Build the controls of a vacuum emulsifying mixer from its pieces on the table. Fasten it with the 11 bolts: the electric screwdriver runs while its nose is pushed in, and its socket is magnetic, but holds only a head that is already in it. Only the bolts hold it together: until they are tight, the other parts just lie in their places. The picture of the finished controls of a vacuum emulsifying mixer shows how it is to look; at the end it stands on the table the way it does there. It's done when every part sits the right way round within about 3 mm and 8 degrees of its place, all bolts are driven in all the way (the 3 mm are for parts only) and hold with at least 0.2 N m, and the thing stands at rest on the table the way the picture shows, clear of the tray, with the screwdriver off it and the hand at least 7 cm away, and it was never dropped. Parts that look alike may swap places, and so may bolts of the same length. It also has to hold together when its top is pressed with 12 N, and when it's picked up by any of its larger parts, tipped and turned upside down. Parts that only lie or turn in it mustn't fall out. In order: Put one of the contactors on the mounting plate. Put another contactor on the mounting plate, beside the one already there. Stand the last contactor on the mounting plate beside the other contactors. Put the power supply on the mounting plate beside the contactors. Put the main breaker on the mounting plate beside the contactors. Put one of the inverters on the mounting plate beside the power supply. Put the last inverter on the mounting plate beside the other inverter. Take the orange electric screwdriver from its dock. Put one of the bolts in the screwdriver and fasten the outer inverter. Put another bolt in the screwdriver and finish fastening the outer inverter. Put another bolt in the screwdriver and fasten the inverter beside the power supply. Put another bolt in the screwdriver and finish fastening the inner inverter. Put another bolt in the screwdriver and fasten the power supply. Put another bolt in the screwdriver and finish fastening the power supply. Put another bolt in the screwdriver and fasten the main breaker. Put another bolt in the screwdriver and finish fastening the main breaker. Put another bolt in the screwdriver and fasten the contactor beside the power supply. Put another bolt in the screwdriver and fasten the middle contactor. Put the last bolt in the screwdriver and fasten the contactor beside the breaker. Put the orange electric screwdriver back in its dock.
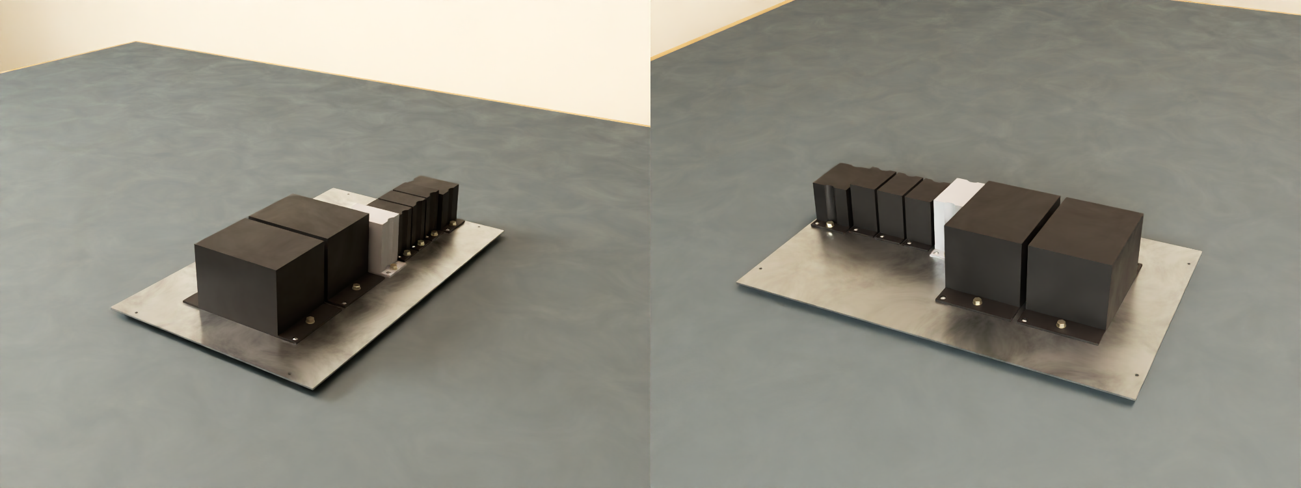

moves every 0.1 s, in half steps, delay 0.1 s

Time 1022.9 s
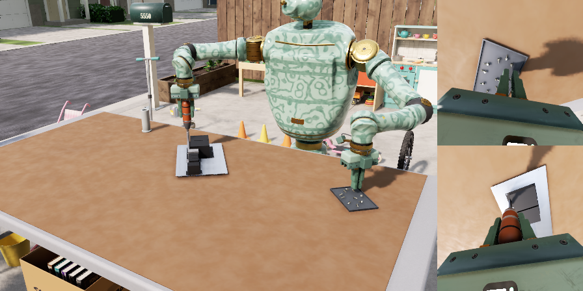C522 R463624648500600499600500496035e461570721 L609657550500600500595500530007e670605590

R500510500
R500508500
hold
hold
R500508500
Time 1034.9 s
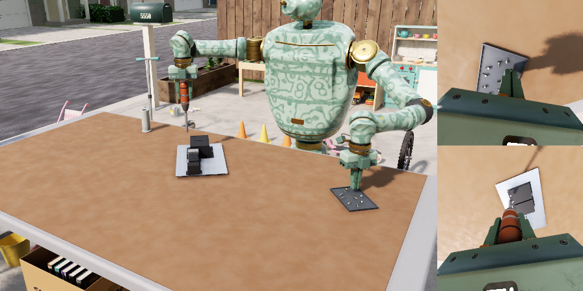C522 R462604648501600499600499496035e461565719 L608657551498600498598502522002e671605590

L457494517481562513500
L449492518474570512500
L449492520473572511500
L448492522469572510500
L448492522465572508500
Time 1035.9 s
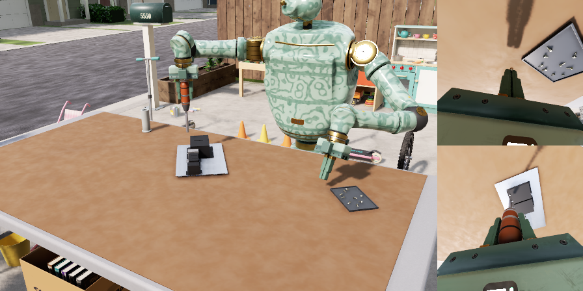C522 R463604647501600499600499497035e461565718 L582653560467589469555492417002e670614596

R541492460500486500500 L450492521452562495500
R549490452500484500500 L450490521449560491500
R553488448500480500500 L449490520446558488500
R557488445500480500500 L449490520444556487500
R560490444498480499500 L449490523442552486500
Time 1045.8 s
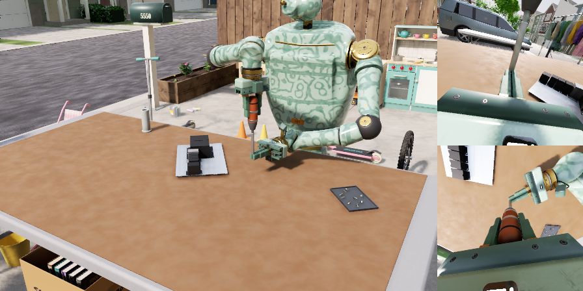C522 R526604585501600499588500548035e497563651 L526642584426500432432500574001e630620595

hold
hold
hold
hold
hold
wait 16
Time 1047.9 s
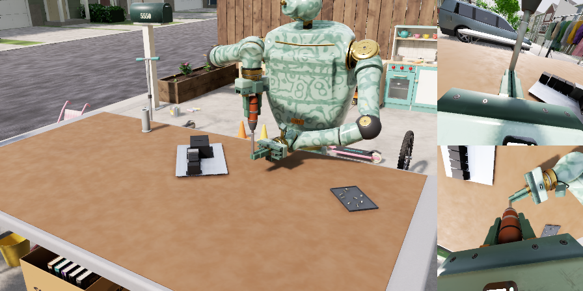C522 R526604585501600499588500548035e497563651 L526642584426500432432500574001e630620595

hold
L499498502500500500514
L499498502500500500508
R502498501
hold
L502498501
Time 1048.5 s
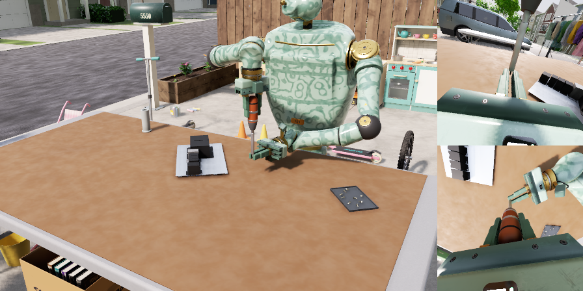C522 R526604585501600499588499548035e497563651 L525642584426500432432500574008e630620595

R499490502 L506498505
R499480502 L512498512
R497466505 L524500516503500499500
R495460511 L533500515509500500500
R485468526500504500500 L542504500520500500500
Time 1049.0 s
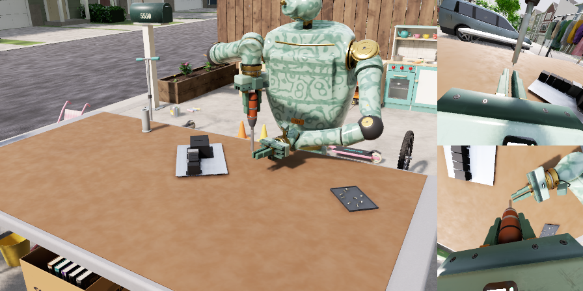C522 R525600586501600499588499548035e497561651 L529642586426501432432499574008e632620595

R475488543500506500500 L546508482535498501500
R462502566500508500500e437508550 L555514459550494502500
R452506583502510501500 L567518448564490501500
R447508594502512501500 L577520441571484500500e579454469
R445512598503512499500 L582518439573480499500
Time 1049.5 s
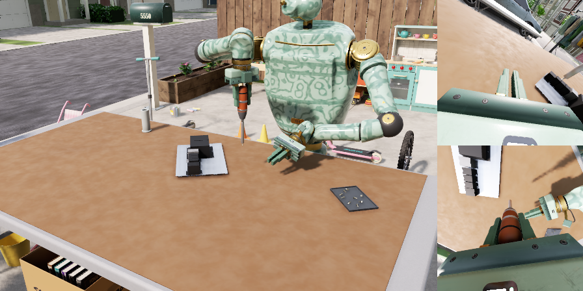C522 R516598600500600499591500542035e485560661 L543646578429529435429469563008e647616592

R445514598501512498500 L582518439572474498500
R442512599501512498500 L584518440572470497500
R446512600502512501500 L585518443569466495500
R447510599502512501500 L586516444566462491500
R447510599502512501500e466514604 L588516444563456488500e532440484
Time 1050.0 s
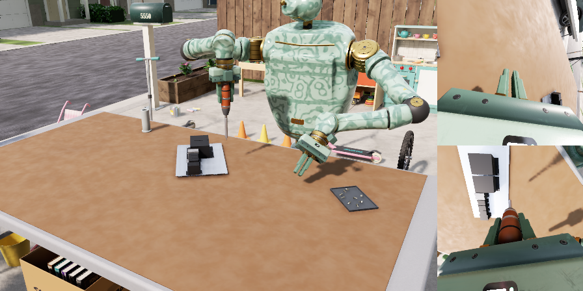C522 R502602626500600498595500532035e468561685 L565651563445567450418444513008e665602586

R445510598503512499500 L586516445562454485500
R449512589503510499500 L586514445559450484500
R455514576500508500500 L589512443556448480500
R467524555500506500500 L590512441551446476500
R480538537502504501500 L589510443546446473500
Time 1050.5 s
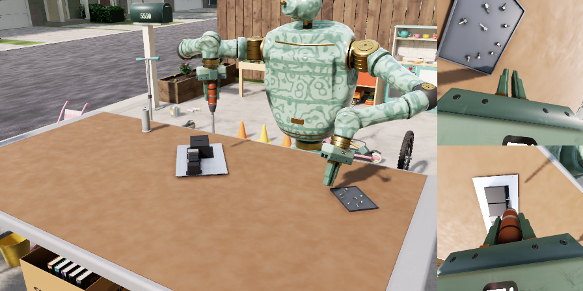C522 R489606647500600498597500524035e461565712 L588654548473593475421464451008e671590583

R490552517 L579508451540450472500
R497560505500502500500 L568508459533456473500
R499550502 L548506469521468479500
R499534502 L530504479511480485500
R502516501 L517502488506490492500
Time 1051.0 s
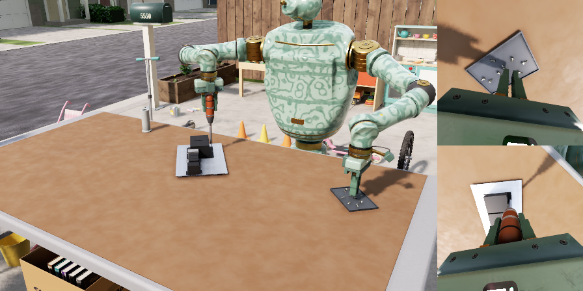C522 R487619650500600499598500522035e461571718 L604656537497600498443497418008e664587579

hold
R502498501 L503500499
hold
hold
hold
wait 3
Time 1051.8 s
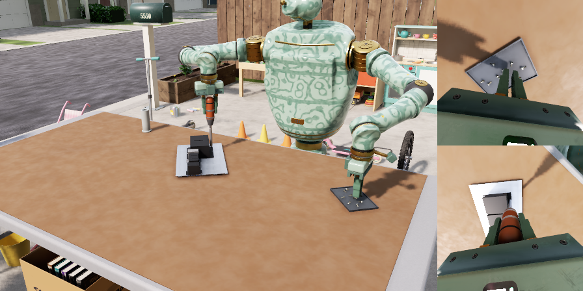C522 R487621650500600499598500522035e461572719 L606657536500600500445500417008e662586579

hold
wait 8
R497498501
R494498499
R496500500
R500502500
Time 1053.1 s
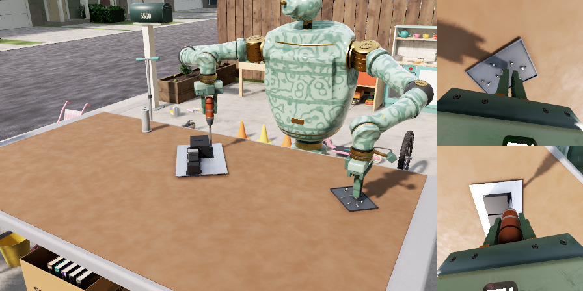C522 R486621650500600499598500522035e461573719 L606657536500600500445500417008e662586579

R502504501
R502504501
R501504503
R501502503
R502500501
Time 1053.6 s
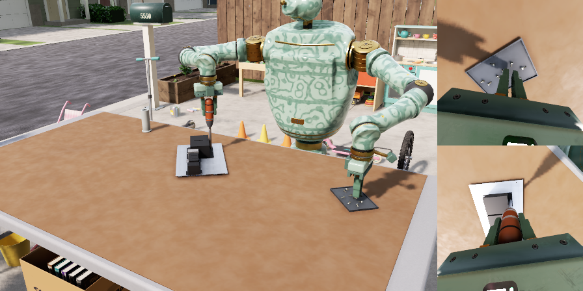C522 R486623650501600499598500522035e461573719 L606657536500600500445500417008e662586579

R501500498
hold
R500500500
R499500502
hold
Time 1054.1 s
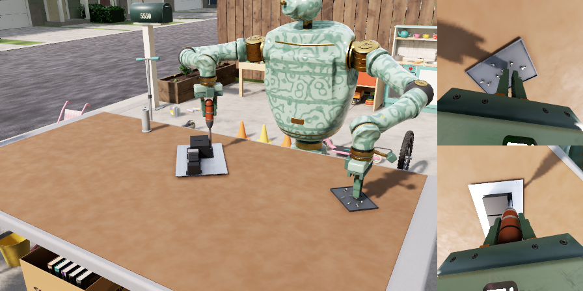C522 R486624650501600499598500522035e461574718 L606657536500600500445500417008e662586579

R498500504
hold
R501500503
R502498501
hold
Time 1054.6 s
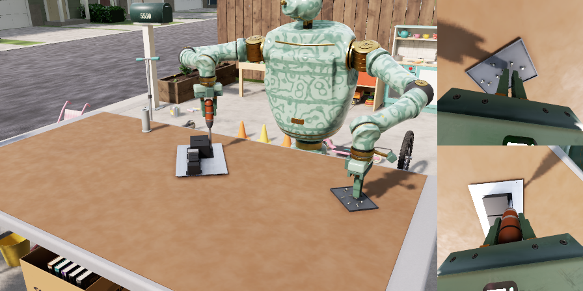C522 R486624650501600499598499522035e462574719 L606657536500600500445500417008e662586579

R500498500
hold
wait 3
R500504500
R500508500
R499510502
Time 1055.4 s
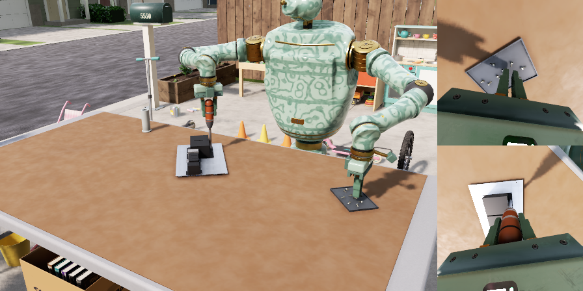C522 R486624650501600499598500522035e462574719 L606657536500600500445500417008e662586579

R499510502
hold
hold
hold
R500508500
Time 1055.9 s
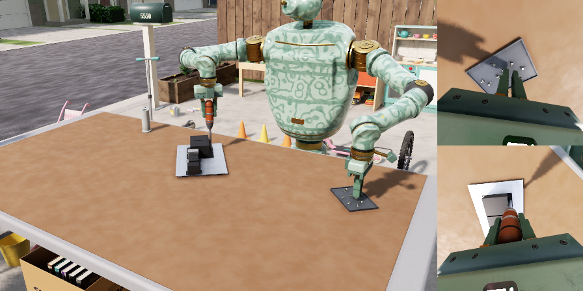C522 R486625650501600499598500522035e462574719 L606657536500600500445500417008e662586579

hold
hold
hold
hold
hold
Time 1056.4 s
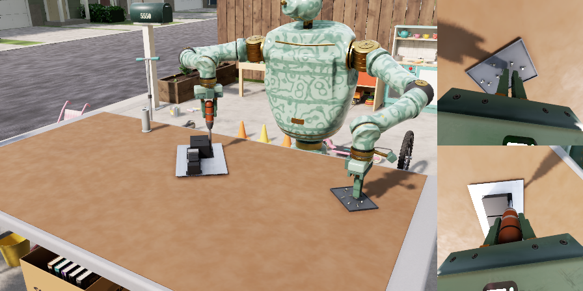C522 R486625650501600499598500522035e462574719 L606657536500600500445500417008e662586579

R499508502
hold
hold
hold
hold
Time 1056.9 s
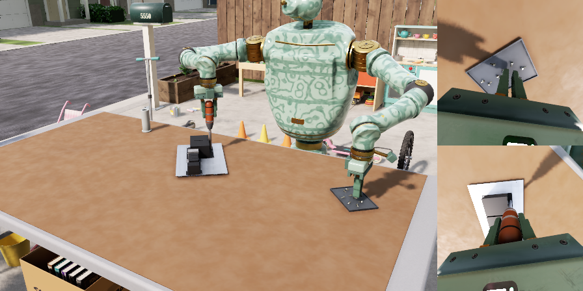C522 R486625650501600499598500522035e462574719 L606657536500600500445500417008e662586579

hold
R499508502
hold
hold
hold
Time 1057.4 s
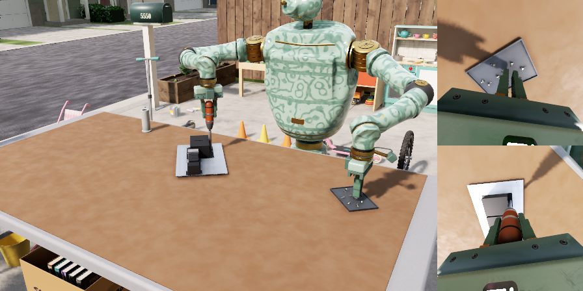C522 R486625650501600499598500522035e462575719 L606657536500600500445500417008e662586579

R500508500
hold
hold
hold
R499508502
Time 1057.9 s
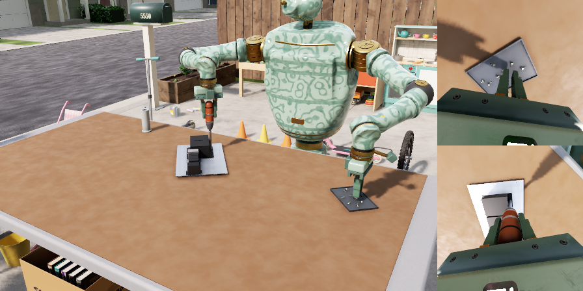C522 R486625650501600499598500522035e462575719 L606657536500600500445500417008e662586579

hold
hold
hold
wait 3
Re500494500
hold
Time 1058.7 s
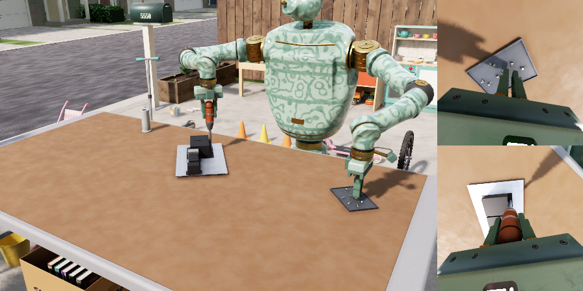C522 R486625650501600499598500522035e462575719 L606657536500600500445500417008e662586579

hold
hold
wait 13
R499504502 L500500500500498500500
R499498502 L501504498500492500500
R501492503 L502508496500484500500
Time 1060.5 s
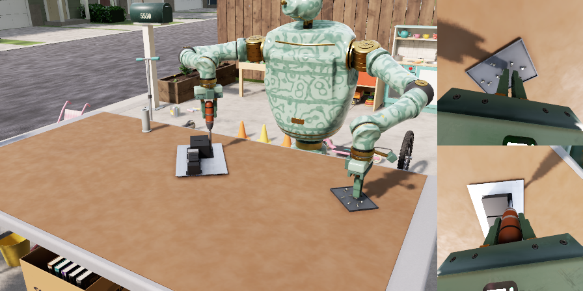C522 R486625650501600499598500522035e462573719 L606657536500600500446500416008e662586579

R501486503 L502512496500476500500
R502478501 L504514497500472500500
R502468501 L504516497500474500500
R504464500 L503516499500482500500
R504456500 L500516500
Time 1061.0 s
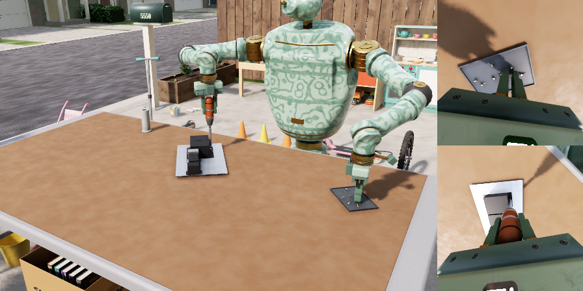C522 R486620650500600499598500522035e461571719 L606660535500600500464500407008e661588579

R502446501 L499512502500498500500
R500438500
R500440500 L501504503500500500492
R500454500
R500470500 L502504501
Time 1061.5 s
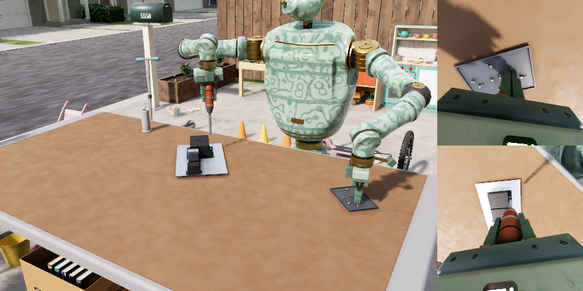C522 R487607650500600499598500522035e461565718 L606662535500600500466500406001e661589579

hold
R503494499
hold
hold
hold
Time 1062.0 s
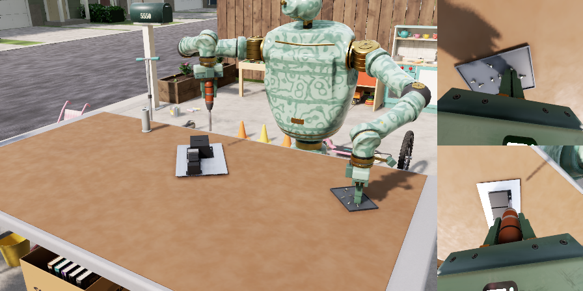C522 R487604650500600499598500522035e461563717 L606662535500600500466500406002e661589579

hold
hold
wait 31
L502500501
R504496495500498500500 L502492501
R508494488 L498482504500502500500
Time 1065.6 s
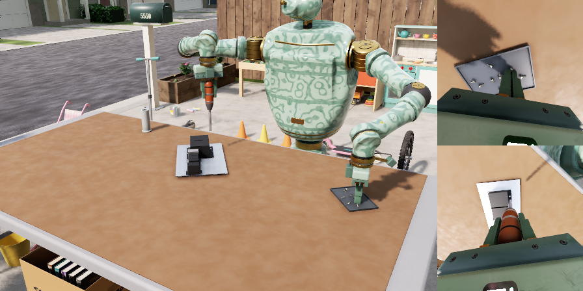C522 R487604650500600499598500522035e461563717 L606662535500600500466500406002e661589579

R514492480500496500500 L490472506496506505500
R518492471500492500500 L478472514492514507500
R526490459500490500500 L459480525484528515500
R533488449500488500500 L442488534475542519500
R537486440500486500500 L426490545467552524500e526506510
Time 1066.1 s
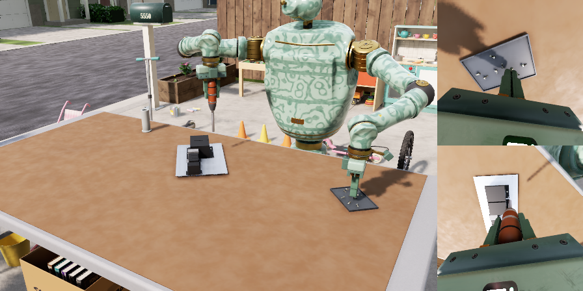C522 R491603644501600500596500527035e462562709 L601657538494600494457492410002e664587580

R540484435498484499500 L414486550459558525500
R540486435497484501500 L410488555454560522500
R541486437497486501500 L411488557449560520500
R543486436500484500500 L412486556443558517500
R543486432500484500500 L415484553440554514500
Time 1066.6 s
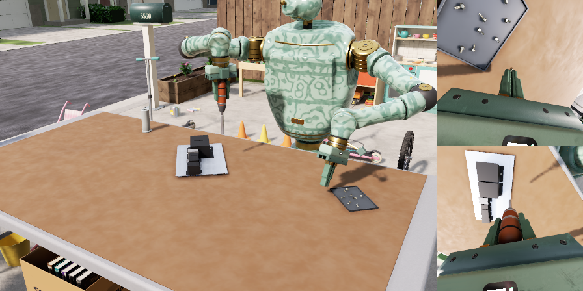C522 R501600627500600500592500539035e466560690 L580654550467589468425455452002e668591582

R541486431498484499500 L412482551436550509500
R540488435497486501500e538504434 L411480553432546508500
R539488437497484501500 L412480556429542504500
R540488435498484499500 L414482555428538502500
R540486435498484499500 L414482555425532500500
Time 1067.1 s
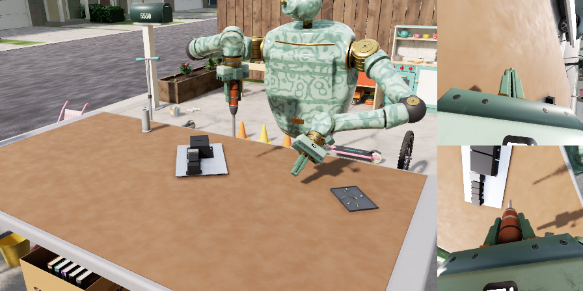C522 R511597610500600500585500552035e476559671 L557649564441560446422441519002e660603585

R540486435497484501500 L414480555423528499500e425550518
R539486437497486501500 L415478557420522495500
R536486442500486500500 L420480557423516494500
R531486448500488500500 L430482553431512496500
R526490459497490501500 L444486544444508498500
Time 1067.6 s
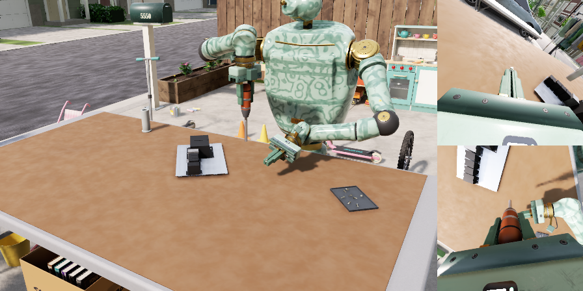C522 R521595593501600500577499563035e490557656 L535644577428520433430476567002e640615590

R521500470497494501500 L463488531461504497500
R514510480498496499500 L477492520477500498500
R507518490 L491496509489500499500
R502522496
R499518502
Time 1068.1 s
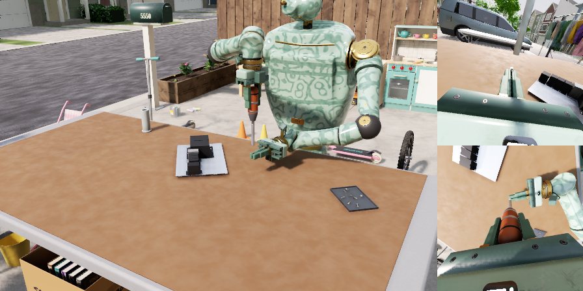C522 R526596586501600500574499568035e498559651 L526642585426500432432500574002e629619595

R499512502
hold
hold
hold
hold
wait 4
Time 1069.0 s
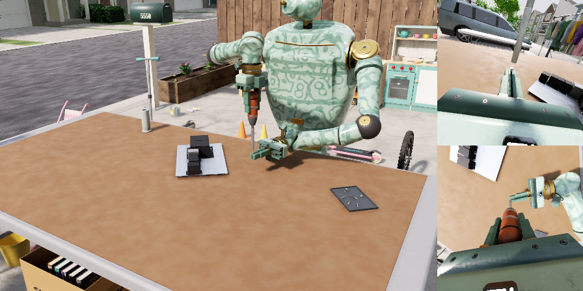C522 R526600586501600500574499568035e497561651 L526642585426500433433500574002e630619595

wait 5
R504502502
R503508504
R503510504
R502506501
R502502501 L500496500
R500500500
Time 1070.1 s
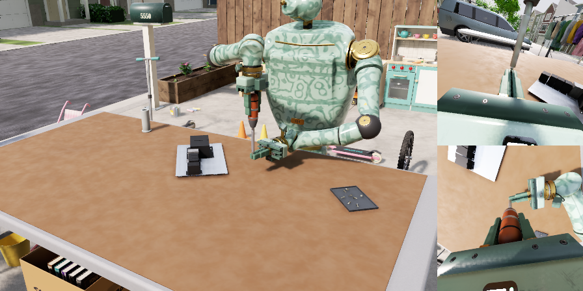C522 R526602586501600500574499568035e497563651 L526642585426500433433500574002e630619595

R498500499
R498500499
R500500504
L501498503
R502500505
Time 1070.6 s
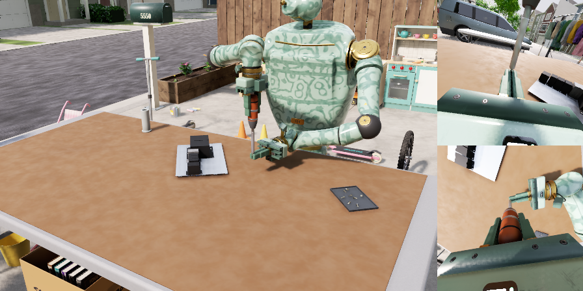C522 R526603586501600499574500568035e497563651 L526642584426500433433500574002e630619595

R505500503
R506500501
R504498497
R500500500501506498500
R499500502500518500500
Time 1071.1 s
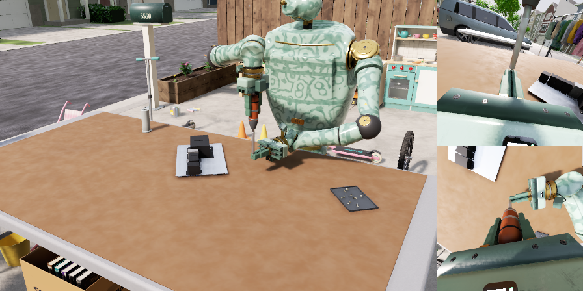C522 R526603586500600500574500568035e497563651 L526642585426500432432500574002e630619595

R498500504500538500500
R501502503500558500500e496494503
R501502503500572500500
R501502503500578500500
R501502503500580500500
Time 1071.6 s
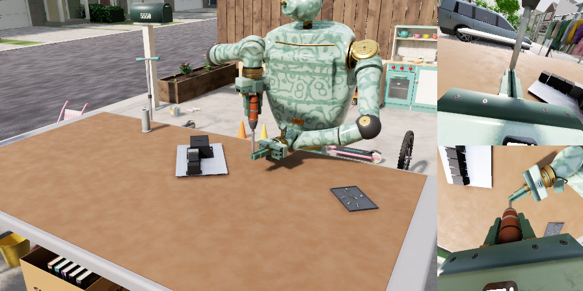C522 R526603586501600499594500534035e497561651 L526643585426501433433500574002e630619595

R501502503500582500500
R502502501500584500500
R502502501500586500500
R502502501502584501500
R502500501500580500500
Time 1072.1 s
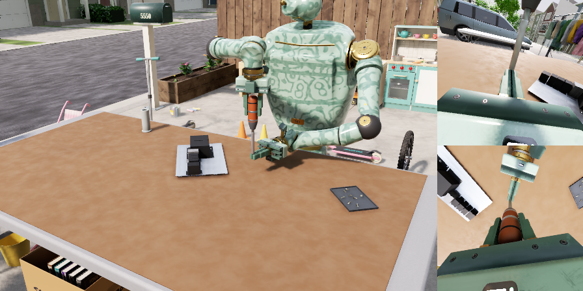C522 R527604586500600499592499461035e497554652 L526642585426501433433500574001e630619595

R502500501500574500500
R501500503500562500500
R501500503500530500500
R501500503500496500500
R500500500502460501500
